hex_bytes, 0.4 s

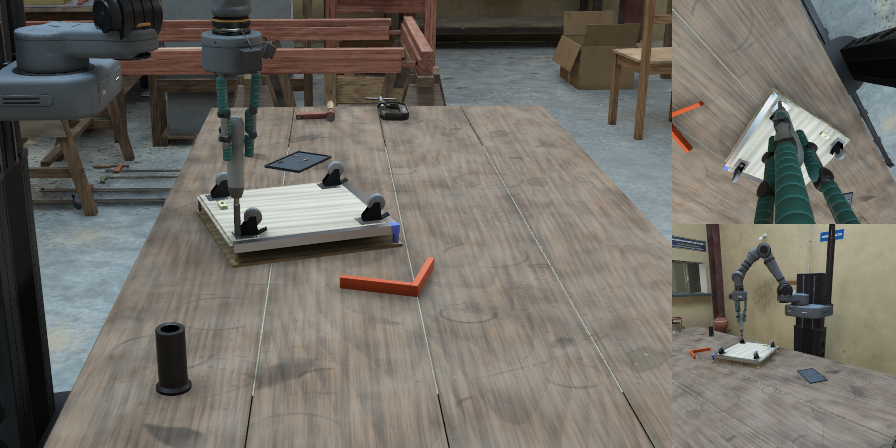R -177 445 1672, -1 100 0, -100 -1 -10, 33. Base. Camera 649, 0 33 94, 100 1 0

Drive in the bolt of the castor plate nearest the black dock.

7F6804789800800800D92800800800
